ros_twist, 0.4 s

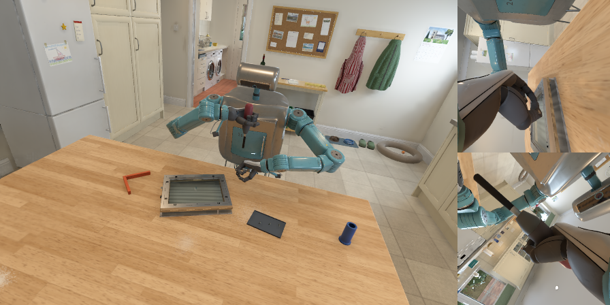R 488 74 1156, 33 94 1, -94 33 5, 0, tips 36 63 103, 20 35 70, 6 35 69. L 479 18 845, 40 -54 -74, 61 76 -22, 0, tips 18 -39 106, 19 -52 108, 7 -44 70. Base. Camera 1406 153 1501, -86 -18 -48, -26 96 10

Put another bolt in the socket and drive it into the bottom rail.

right_twist: {linear: {x: 0.000, y: 0.000, z: 0.000}, angular: {x: 0.00, y: 0.00, z: 0.00}}
right_gripper: {position: 0.000}
right_thumb: {thumb_x: 0.000, thumb_y: 0.000, thumb_z: 0.000}
right_index: {index_x: 0.000, index_y: 0.000, index_z: 0.000}
right_middle: {middle_x: 0.000, middle_y: 0.000, middle_z: 0.000}
left_twist: {linear: {x: -0.010, y: -0.008, z: 0.064}, angular: {x: -0.34, y: -0.55, z: -0.25}}
left_gripper: {position: 0.000}
left_thumb: {thumb_x: 0.000, thumb_y: 0.000, thumb_z: 0.000}
left_index: {index_x: 0.000, index_y: 0.000, index_z: 0.000}
left_middle: {middle_x: 0.000, middle_y: 0.000, middle_z: 0.000}
cmd_vel: {linear: {x: 0.000, y: 0.000}, angular: {z: 0.000}}
